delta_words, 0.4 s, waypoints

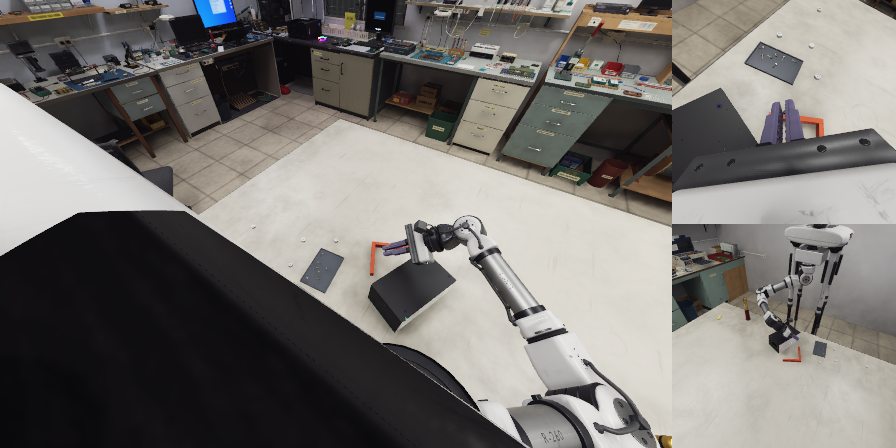R 156 580 382, -78 61 15, -8 -32 94, 6. Base. Head 35 50. Camera 711, 0 77 64, 100 0 0

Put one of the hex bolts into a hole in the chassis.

R right 66 up 7 near 7 tipnear 8 cw 19 tipleft 18 close 6 E499500
